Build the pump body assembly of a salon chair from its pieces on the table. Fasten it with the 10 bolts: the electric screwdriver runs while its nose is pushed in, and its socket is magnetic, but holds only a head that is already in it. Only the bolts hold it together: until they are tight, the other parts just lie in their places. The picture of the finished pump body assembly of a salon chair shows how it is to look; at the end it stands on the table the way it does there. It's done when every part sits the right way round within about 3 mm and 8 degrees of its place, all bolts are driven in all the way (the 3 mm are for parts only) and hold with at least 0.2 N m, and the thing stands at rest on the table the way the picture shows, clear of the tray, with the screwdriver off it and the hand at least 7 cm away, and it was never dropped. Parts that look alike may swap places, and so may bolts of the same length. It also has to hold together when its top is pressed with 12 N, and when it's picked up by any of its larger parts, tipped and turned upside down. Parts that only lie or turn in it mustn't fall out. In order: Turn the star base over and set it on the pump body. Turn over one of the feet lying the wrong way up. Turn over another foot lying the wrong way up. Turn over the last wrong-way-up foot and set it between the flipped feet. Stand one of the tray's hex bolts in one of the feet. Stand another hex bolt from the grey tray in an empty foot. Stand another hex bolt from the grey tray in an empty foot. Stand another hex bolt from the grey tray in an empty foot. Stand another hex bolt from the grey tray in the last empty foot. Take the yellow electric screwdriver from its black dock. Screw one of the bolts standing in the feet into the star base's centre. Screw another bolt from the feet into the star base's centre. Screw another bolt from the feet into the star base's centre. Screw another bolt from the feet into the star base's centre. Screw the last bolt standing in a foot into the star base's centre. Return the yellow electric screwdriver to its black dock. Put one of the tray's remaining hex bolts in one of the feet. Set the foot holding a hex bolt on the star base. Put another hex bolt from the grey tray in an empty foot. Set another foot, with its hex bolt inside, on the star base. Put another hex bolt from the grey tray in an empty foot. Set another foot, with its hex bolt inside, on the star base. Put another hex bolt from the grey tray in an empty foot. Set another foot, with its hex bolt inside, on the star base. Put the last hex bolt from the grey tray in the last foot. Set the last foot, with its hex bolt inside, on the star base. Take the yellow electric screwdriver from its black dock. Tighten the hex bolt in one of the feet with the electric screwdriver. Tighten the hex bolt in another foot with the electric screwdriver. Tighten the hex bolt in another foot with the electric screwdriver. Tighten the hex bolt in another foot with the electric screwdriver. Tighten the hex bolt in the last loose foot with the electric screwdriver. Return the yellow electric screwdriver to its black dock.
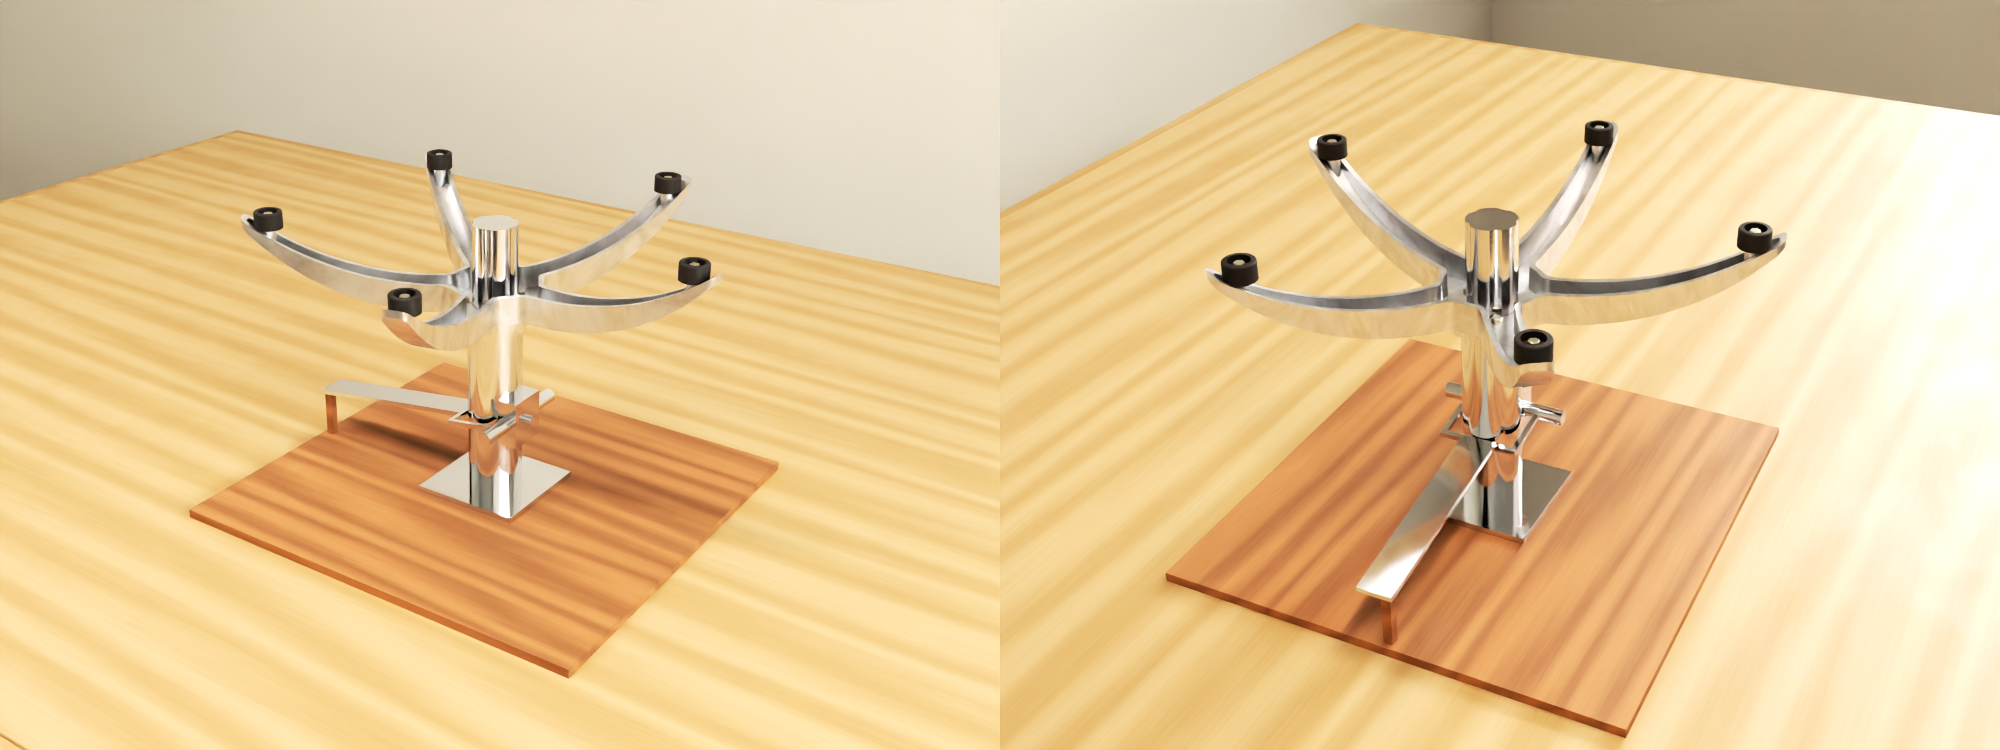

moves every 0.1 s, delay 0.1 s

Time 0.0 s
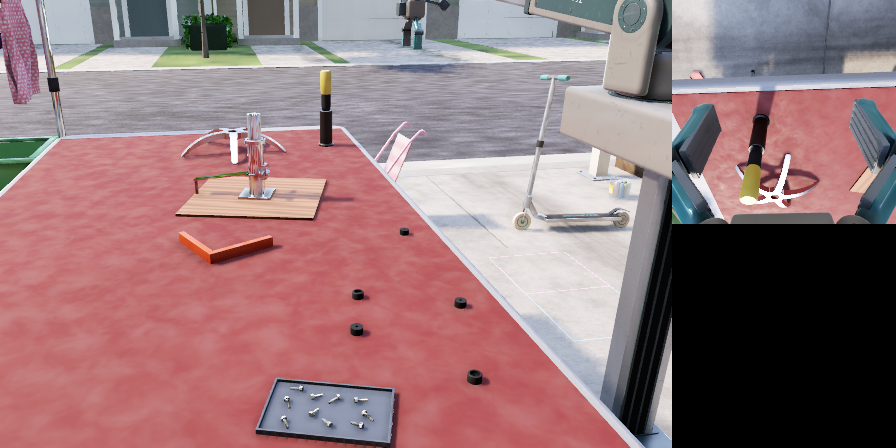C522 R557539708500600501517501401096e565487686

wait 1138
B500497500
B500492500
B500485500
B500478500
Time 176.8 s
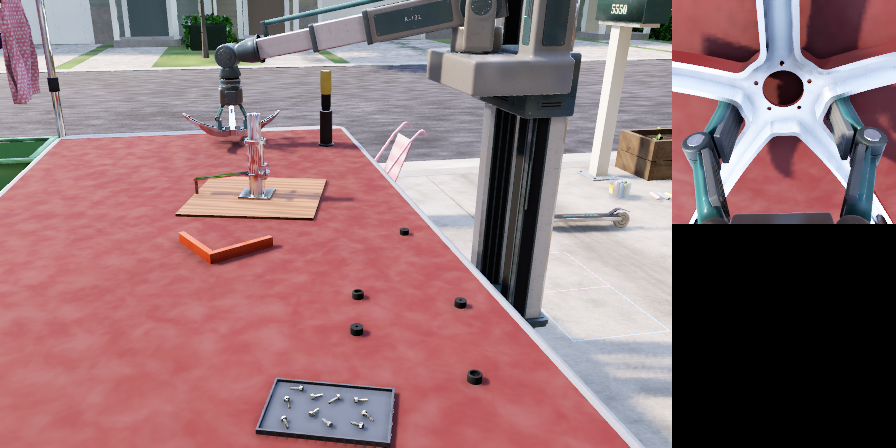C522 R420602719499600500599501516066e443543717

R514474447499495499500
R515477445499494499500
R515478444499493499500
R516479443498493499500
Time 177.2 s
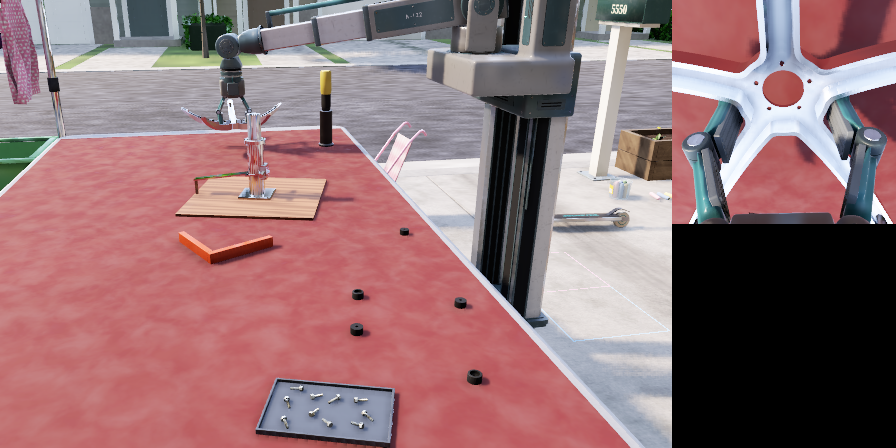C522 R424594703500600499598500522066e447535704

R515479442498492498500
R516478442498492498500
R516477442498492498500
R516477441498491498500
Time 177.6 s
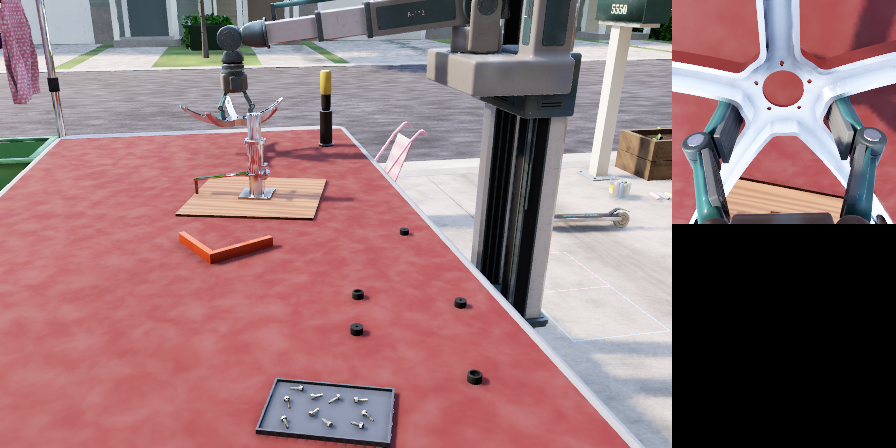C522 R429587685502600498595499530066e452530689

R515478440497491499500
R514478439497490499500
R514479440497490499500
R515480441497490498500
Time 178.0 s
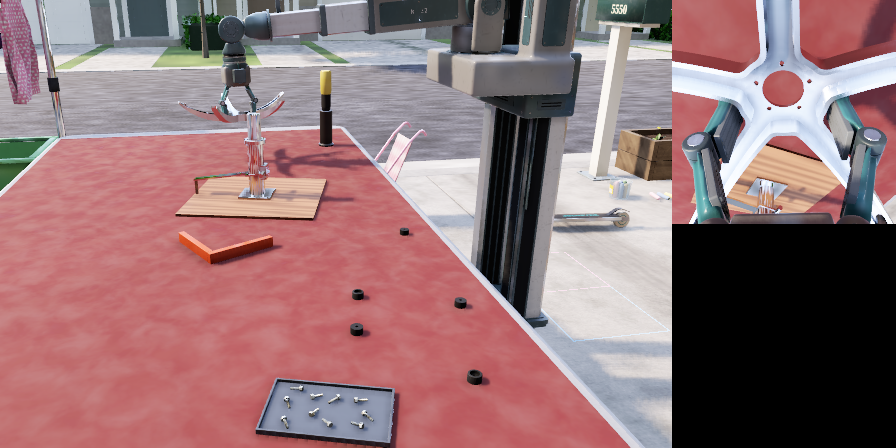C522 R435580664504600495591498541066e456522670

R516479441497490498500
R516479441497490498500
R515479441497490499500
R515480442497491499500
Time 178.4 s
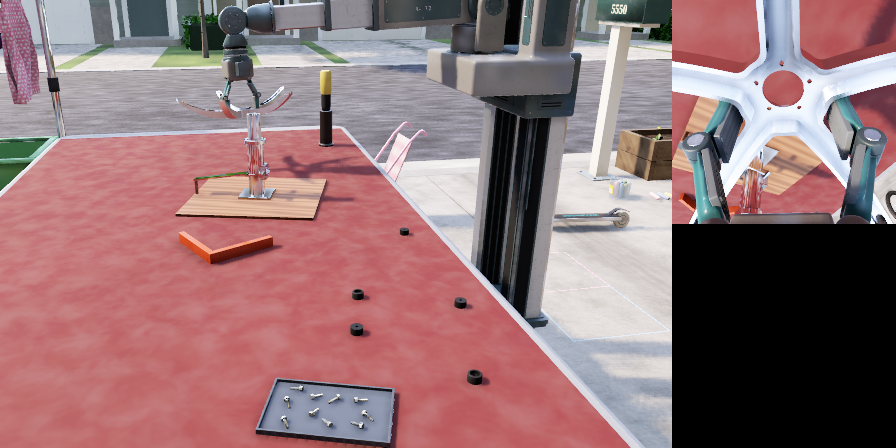C522 R440573645507600493586498551066e460517655

R514480442497491499500
R516479442497491499500
R516479441497491499500
R517478440497491499500
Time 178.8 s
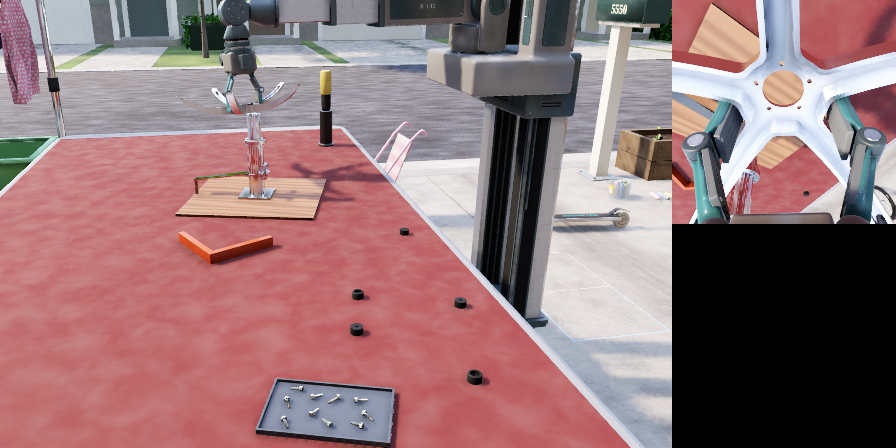C522 R445567627509599491580498559066e463512640

R516477440497492499500
R516478441498493499500
R515479443498493499500
R515481445498494500500
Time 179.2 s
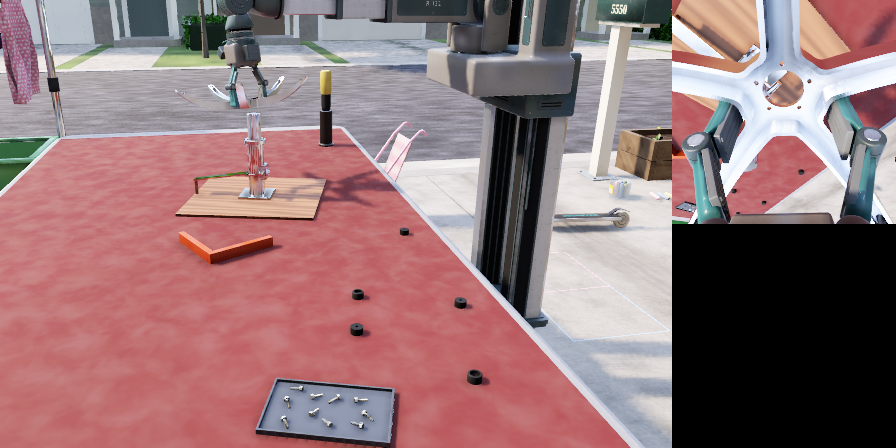C522 R450560608510599490575499566066e466506624

R515483447498495500500
R514486451498496499500
R512490456
R509499468499498499500
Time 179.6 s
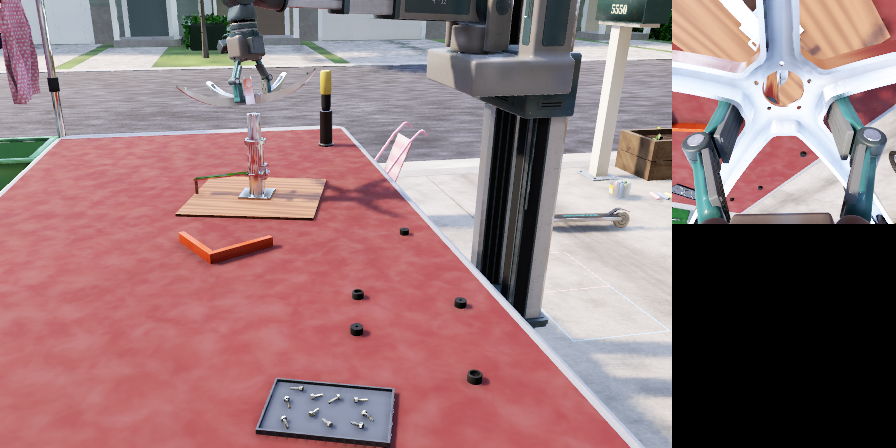C522 R454556594511599488572500570066e469503614

R506507479
R503508489
hold
hold
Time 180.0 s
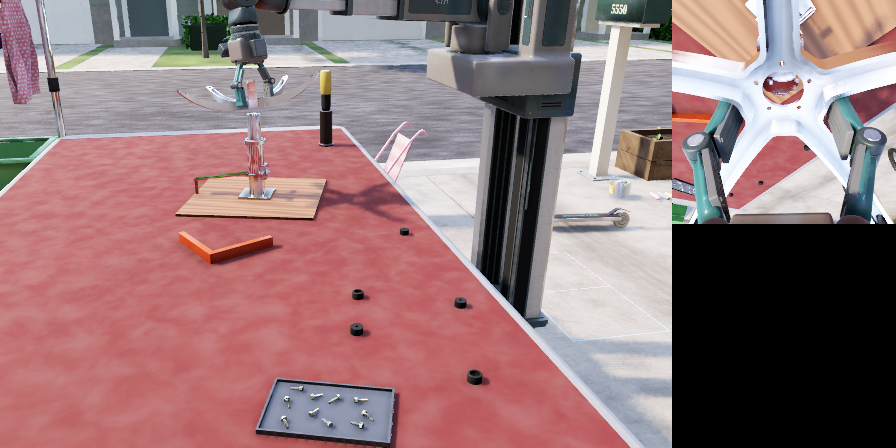C522 R456558586512599488571500571066e470504606

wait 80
R500500500
R500503500500500501500
R499505499
R499506499
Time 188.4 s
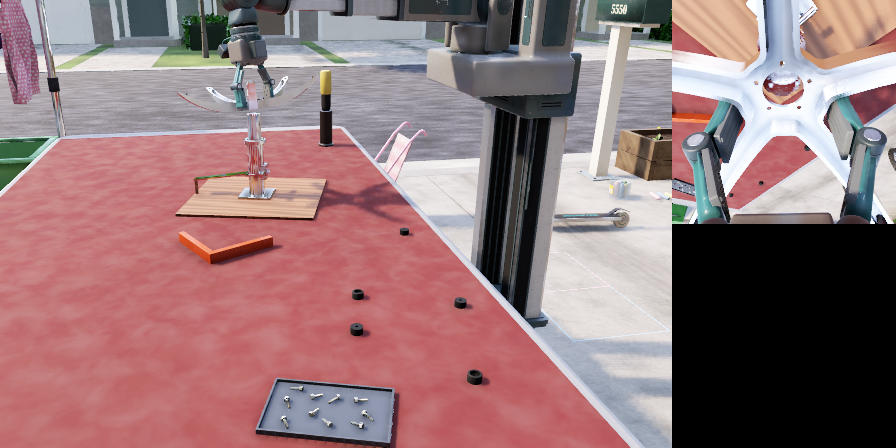C522 R456558586512599488571500570066e470505606

R499505499
R500504499
R500503499
R501502498
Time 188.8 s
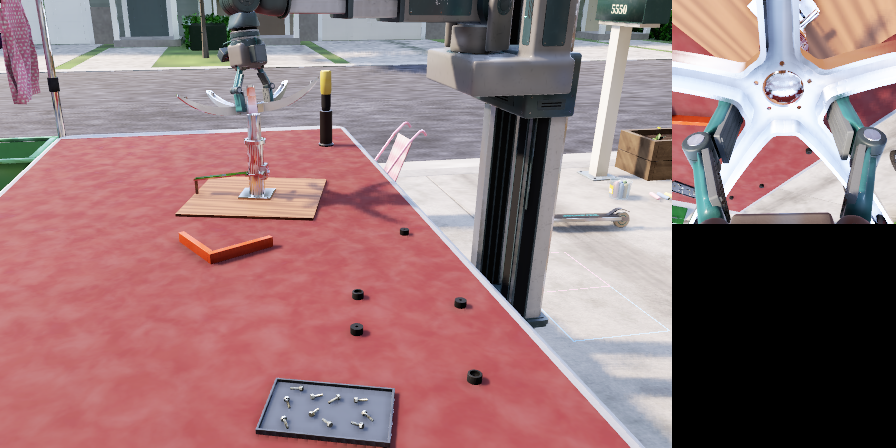C522 R456560586511599488571501570066e470506606

R502501498
R502500497
R502500497
R502501498
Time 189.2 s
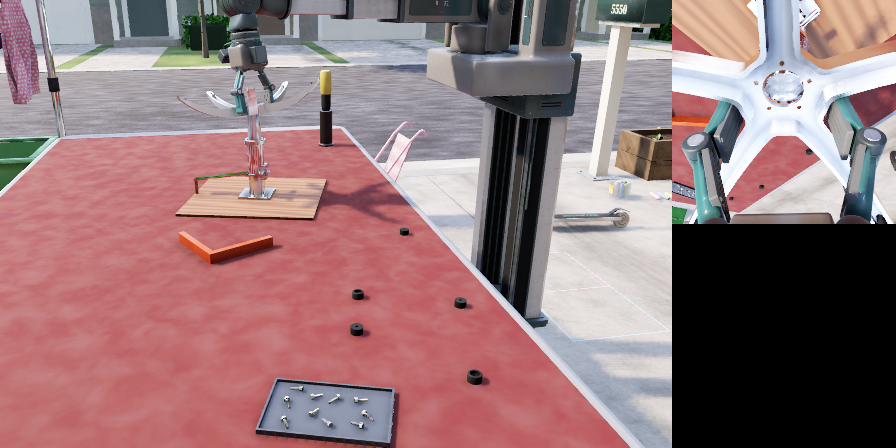C522 R456561586511599488571500571066e471507605

R502501498500500500500
R503502499500500501500
hold
R503501500501500502500
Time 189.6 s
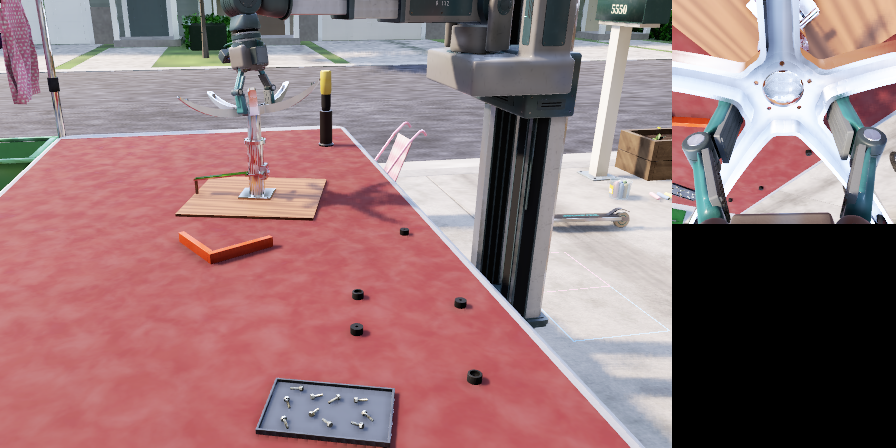C522 R457561585510599489571500570066e471507605

R503501499502500502500
R503501499503500503500
R503501498504500503500
R503501497504500504500
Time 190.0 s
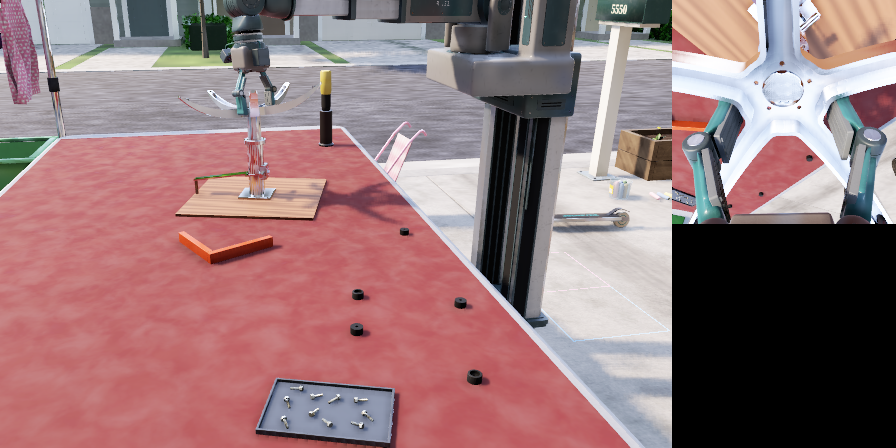C522 R457562585508599491571501571066e473507604

R502501497505500504500
R502502498505500505500
R502502499504500504500
R501504500503500504500
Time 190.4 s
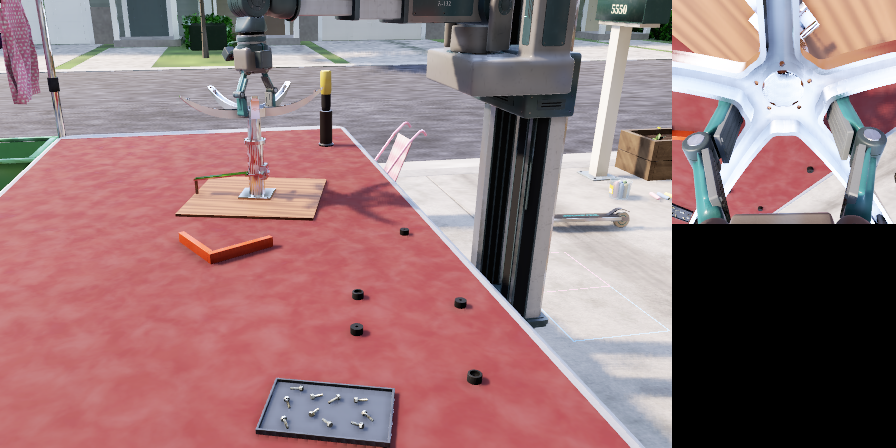C522 R457562585503600496571501571066e475507601

R501504500502500502500
hold
hold
hold
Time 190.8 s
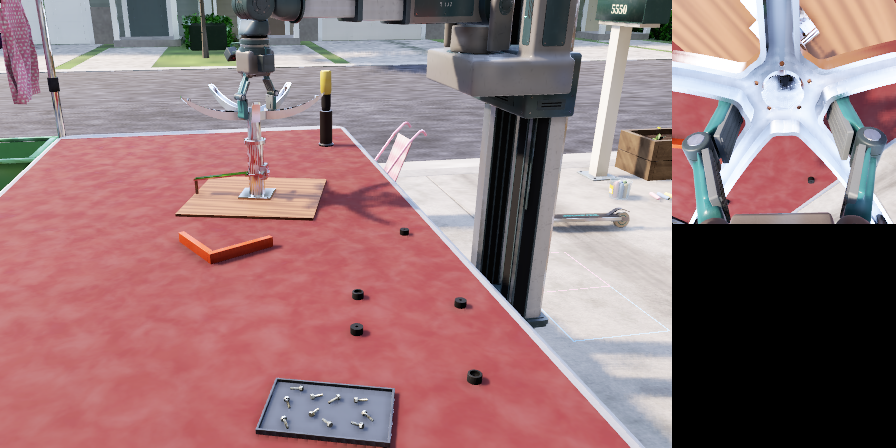C522 R457563585499600499571501571066e477508600

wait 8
R500501500
R500505501
R499510501
R500514501
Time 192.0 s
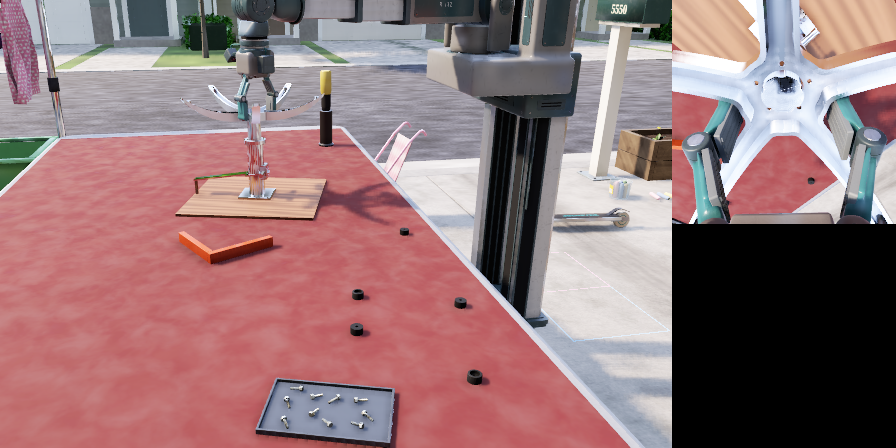C522 R457565585499600499571501571066e477510600

R500517500
R500518500
R500518500
R500516500
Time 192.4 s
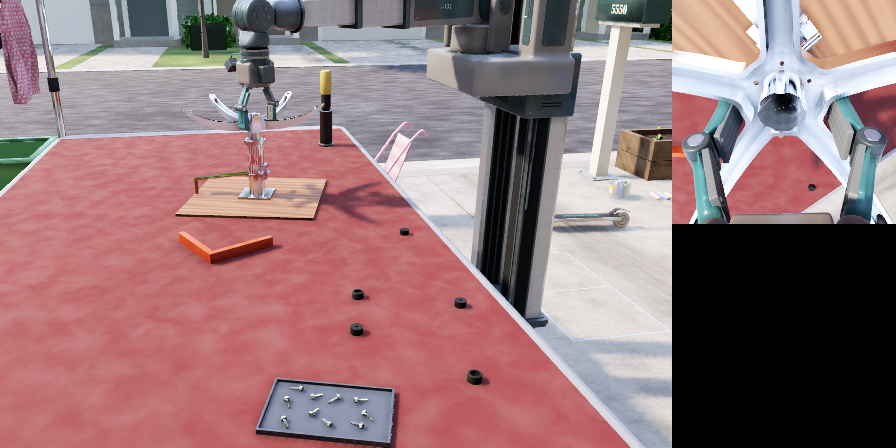C522 R457571585499600499571501571066e477515600

R500514500
R500511500
R500508500
R500505500
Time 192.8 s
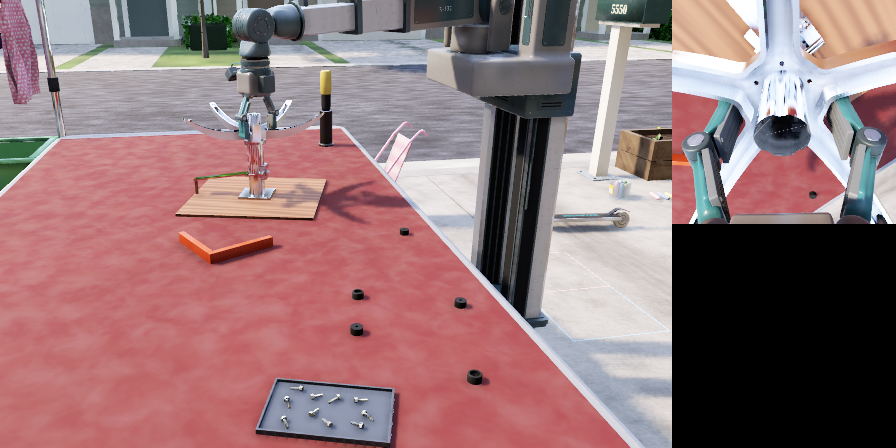C522 R457575585500600499571501571066e477518600

R500504500
hold
hold
R500502500500500500500
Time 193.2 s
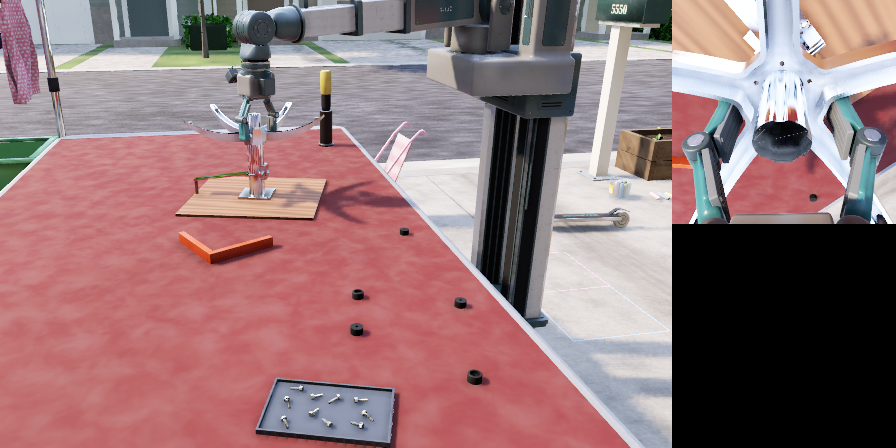C522 R457576585499600500571501571066e477519599

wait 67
R500503500499500500514
hold
hold
hold
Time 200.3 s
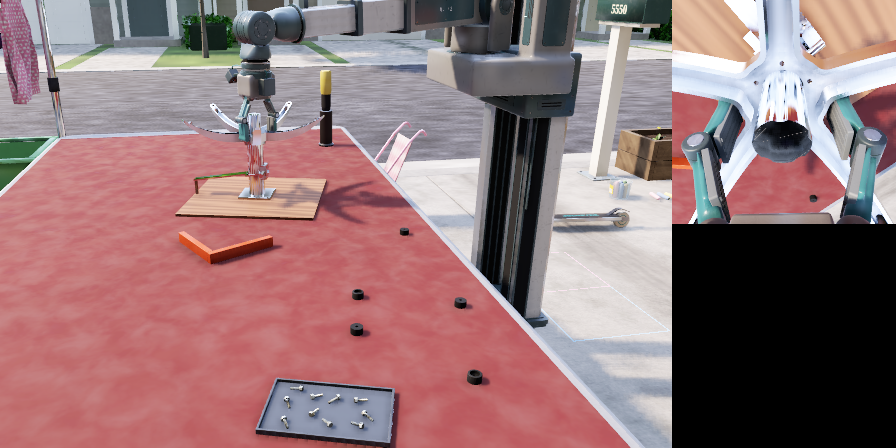C522 R457576585499600500571501571070e477519599

hold
R501497501
R500495501
R500495500
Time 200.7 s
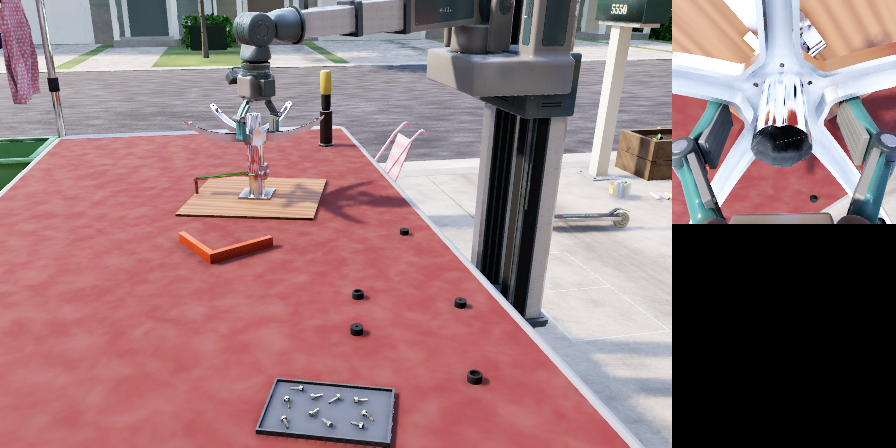C522 R457576585499600499571501571080e477519600

R500497500
hold
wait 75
R500495500
R501487500
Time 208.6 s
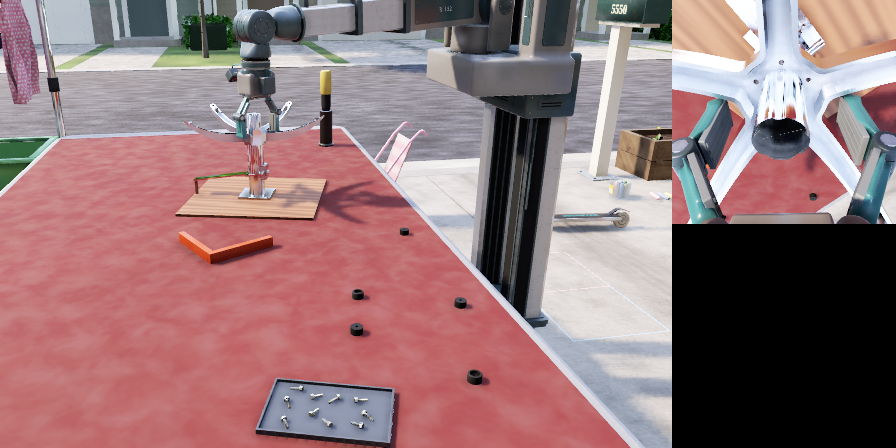C522 R457575585499600499571501571080e477518600

R501475500
R501465500
R500457501
R499452501
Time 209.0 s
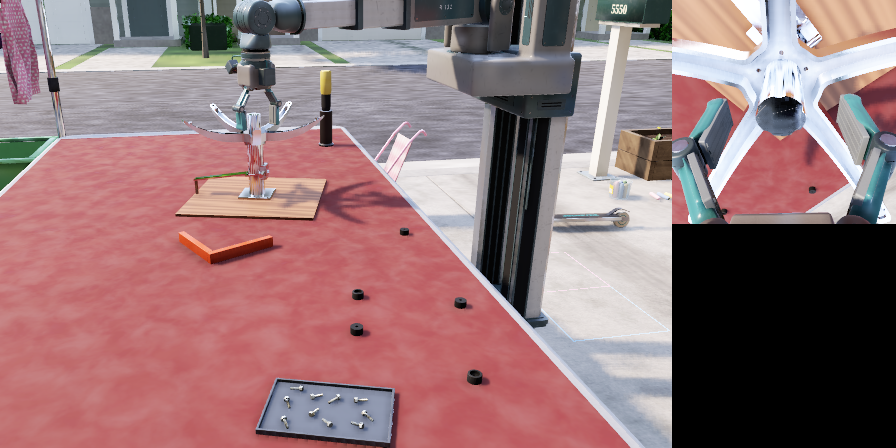C522 R458569585499600499571501571081e478513600

R502455499500499500460
R508465495500499500460
R519480487500499499460
R531494477500498498460
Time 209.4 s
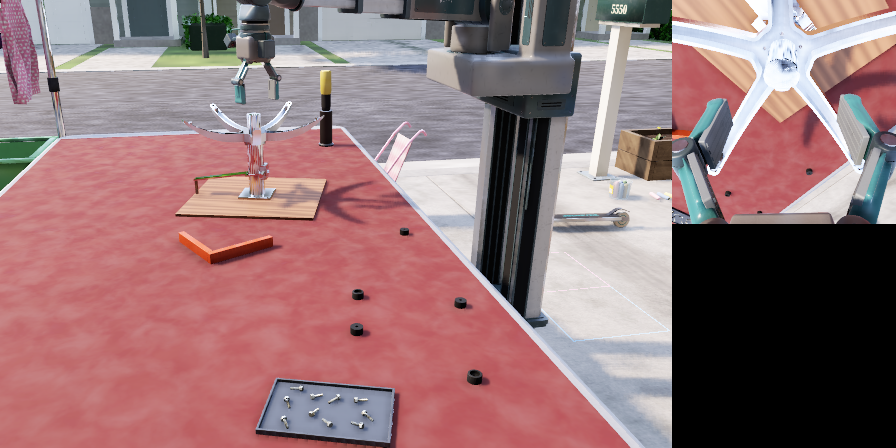C522 R459554584499600499570502571074e479500599

R542505469499496497465
R549512462499495496500
R553517459498494495500
R555519458498493494500
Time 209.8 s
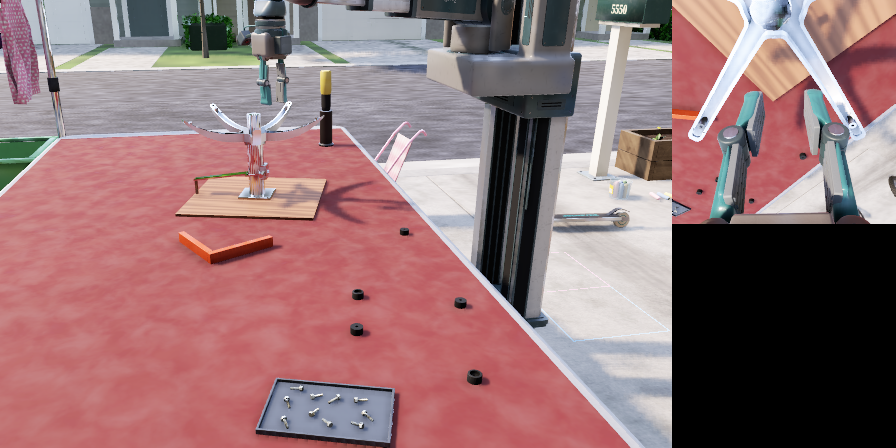C522 R472555575502600499568500574032e490502590

R555522458497492494500
R554523459496492494500
R553526459496491493500
R552528461496491493500
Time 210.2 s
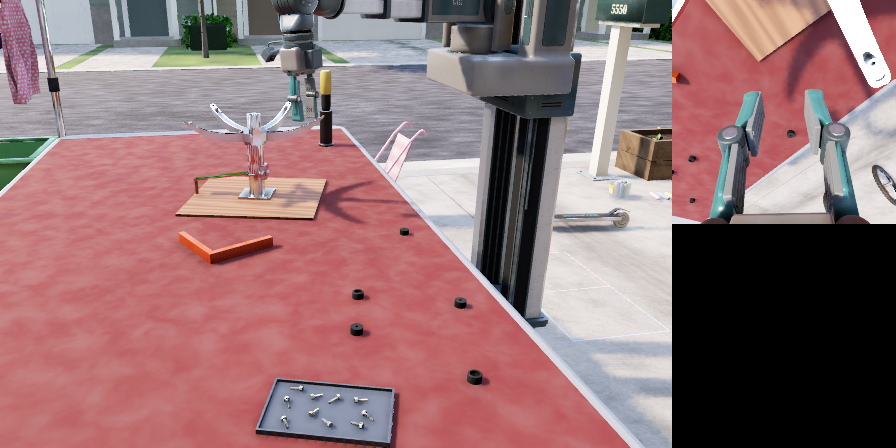C522 R489562562508600496561498579032e502508581

R552530461496491493500
R552534462495491493500
R551537463495491493500
R549540466495491493500
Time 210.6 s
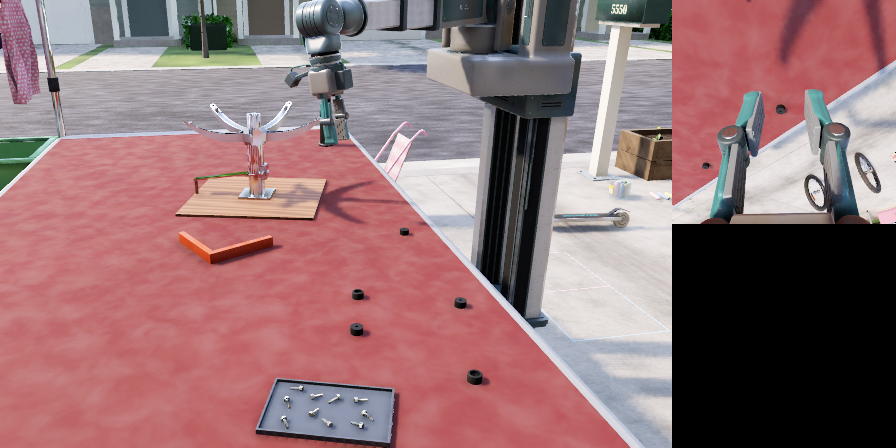C522 R503570551515599494554497584032e510515574

R547543468495491494500
R545546470495492495500
R541547472495493495500
R537546474496494496500
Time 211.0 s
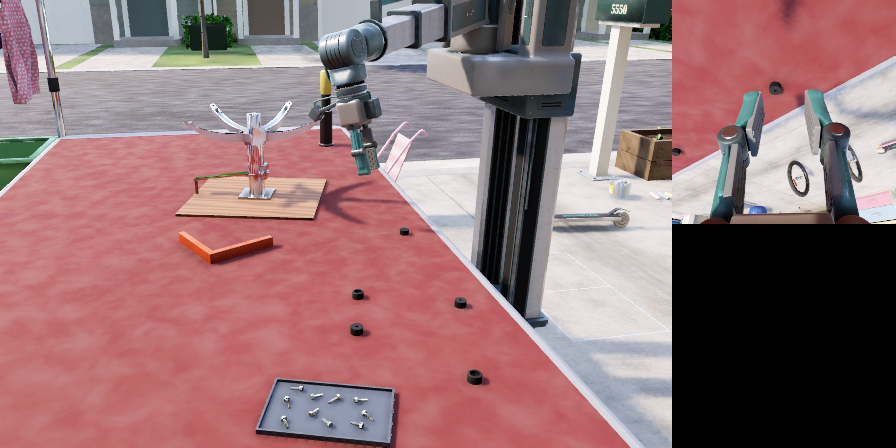C522 R521586540523597490544498590032e521531564

R532544477497495497500
R527540481498496497500
R520534485498498498500
R513528490
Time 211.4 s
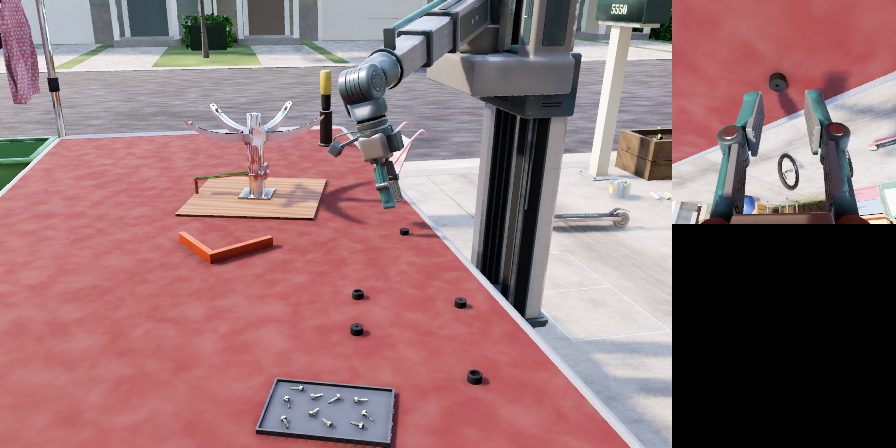C522 R530598533527596489539500592032e526540560

R508520494
R504512497499499500500
hold
hold
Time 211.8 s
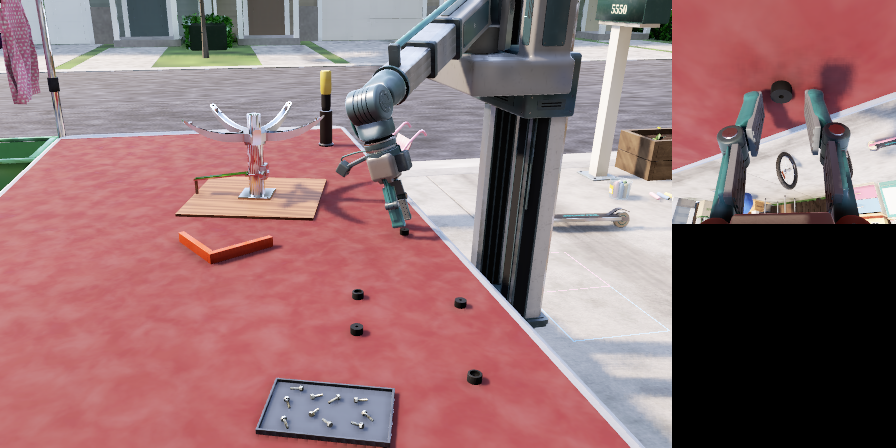C522 R533606531528595488538500592032e529547558

R500500501500500500500
hold
hold
R500500500
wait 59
R500501500
R499502499
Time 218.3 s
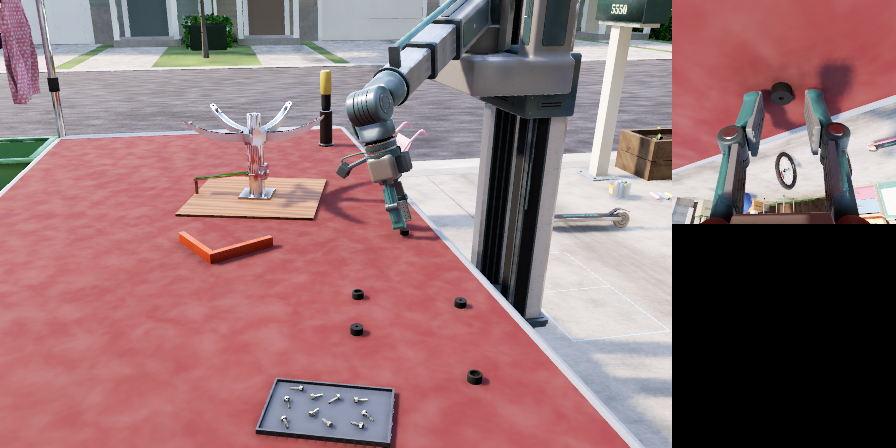C522 R533606531528595488538501593032e529548558

R499504498
R498507498
R499508499
R499508499
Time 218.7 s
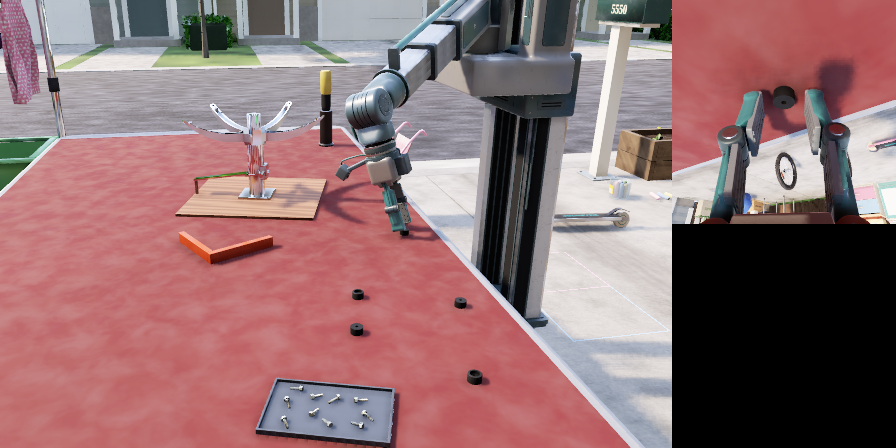C522 R533607530528595488538501593032e529549558

R500507500
R500506500
R500504500
hold
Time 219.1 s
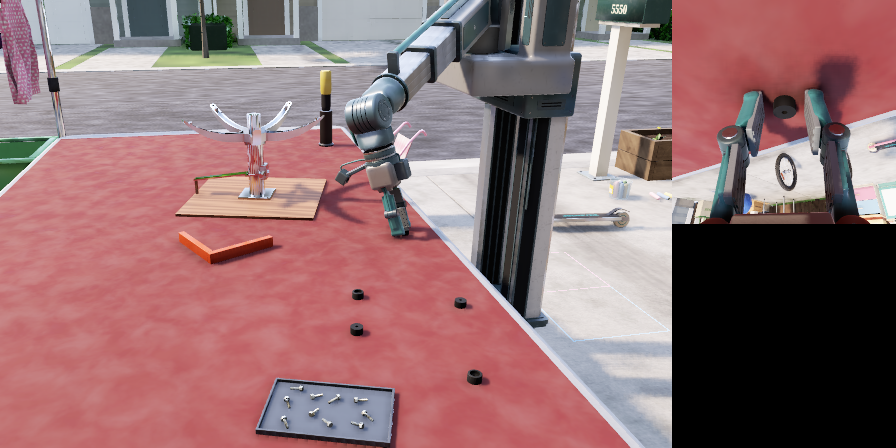C522 R533610530528595488538501593032e528551557

R500501500501500500481
hold
hold
hold
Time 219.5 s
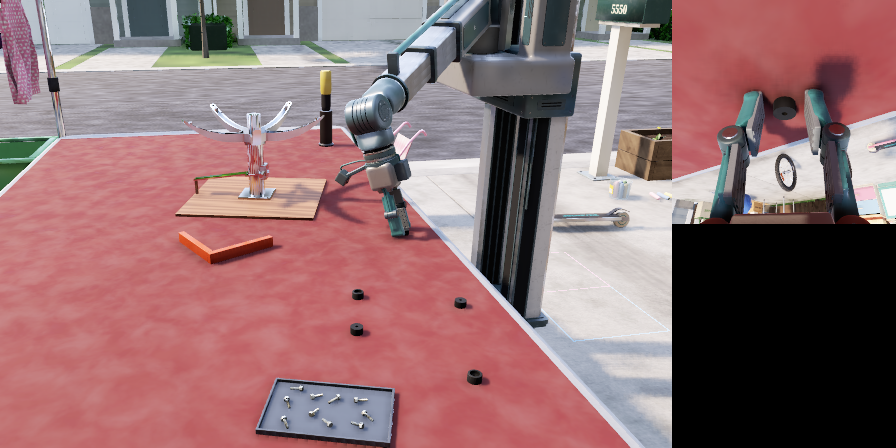C522 R533610530529595489538500593023e528551557

hold
hold
hold
R500501499500500500495
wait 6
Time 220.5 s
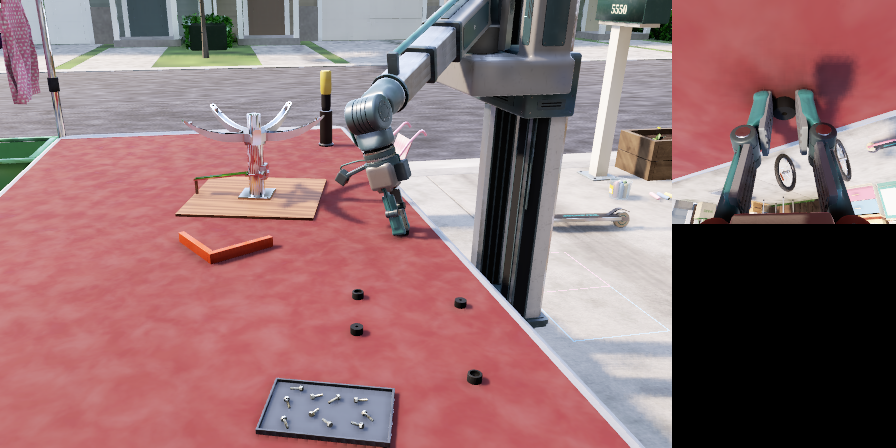C522 R533610530529595489538500593018e528551557

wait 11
R499500499
R497495495500500502500
R493488489502499505500
R486486480507498513500
R480488473512497521500
R476492467516496528500
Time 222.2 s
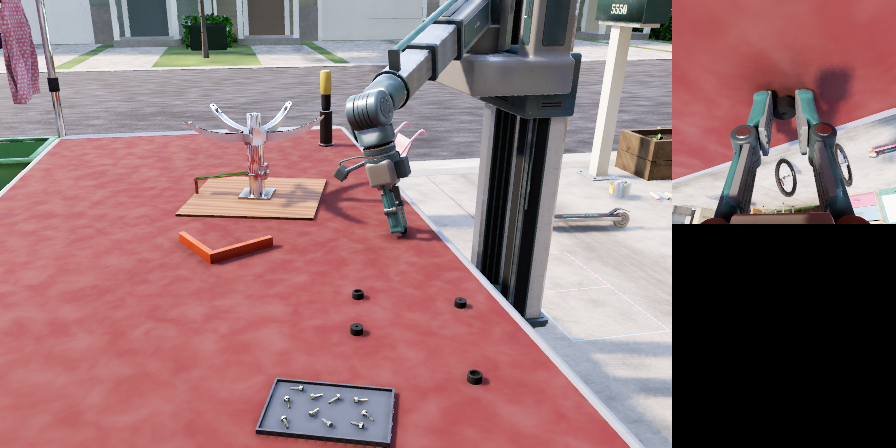C522 R530607527521597492537499593018e530547549

R476495466518496533500
R476497467519496536500
R476498468519497538500
R476498468517498539500
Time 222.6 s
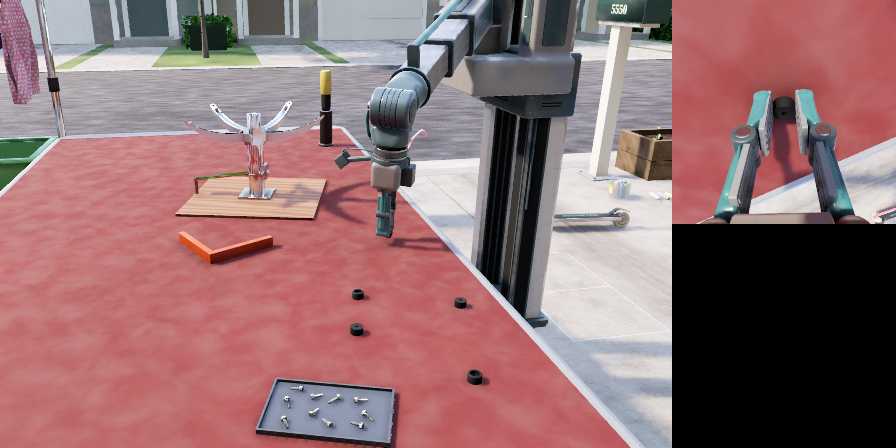C522 R524605517492599509534494594018e538545534

R476498468516498540500
R477497468514498541500
R477498468512498542500
R477499467510498541500
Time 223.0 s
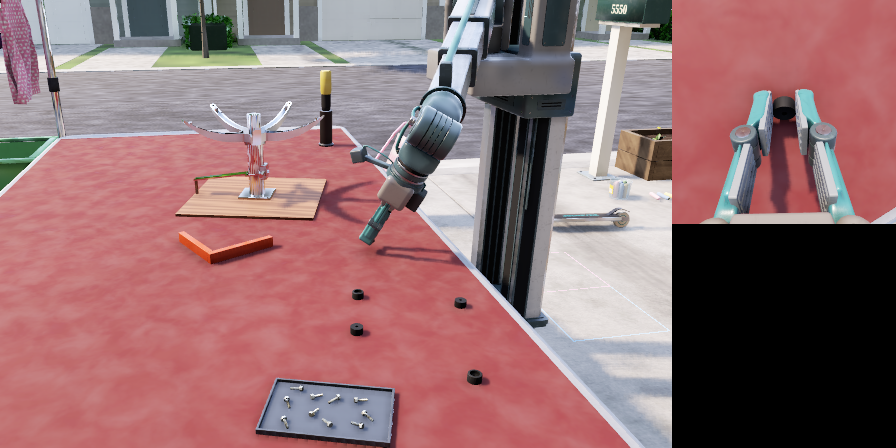C522 R517605507452584525535493593018e551553516

R476499466509497540500
R478502466507497534500
R479504469505498529500
R485509477503498519500
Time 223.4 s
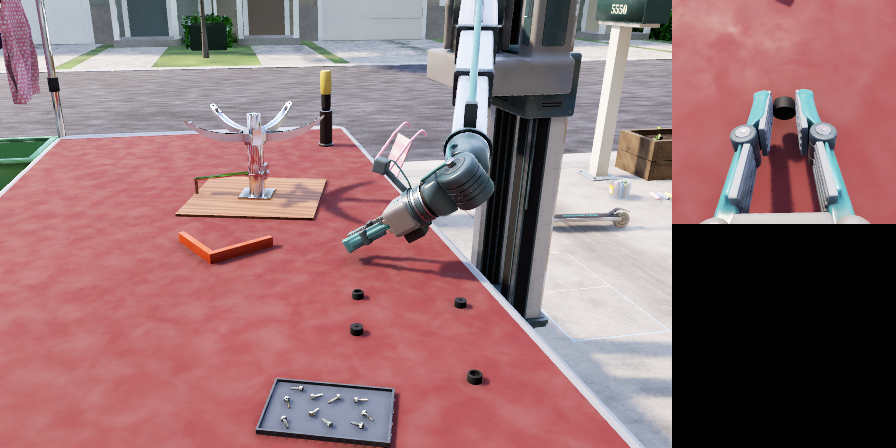C522 R511605496421553530535498594018e559568502

R490511485502499512500
R495510493
hold
hold
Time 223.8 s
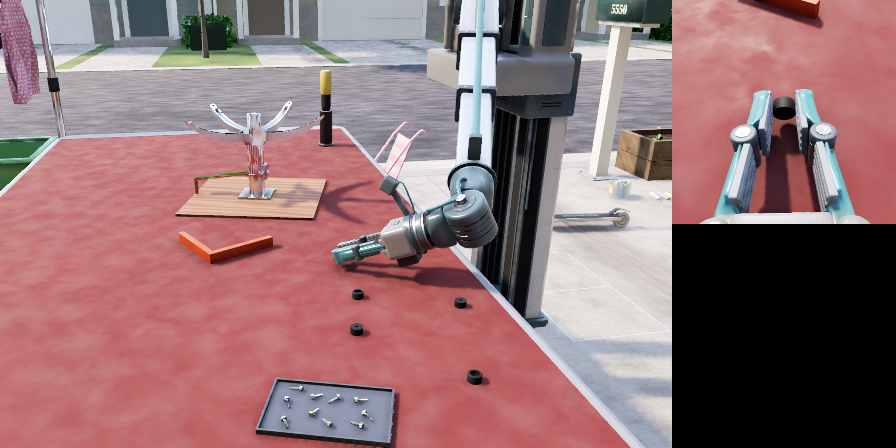C522 R507608490412537530533502594018e560580495

hold
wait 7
R500502501
hold
R500503501
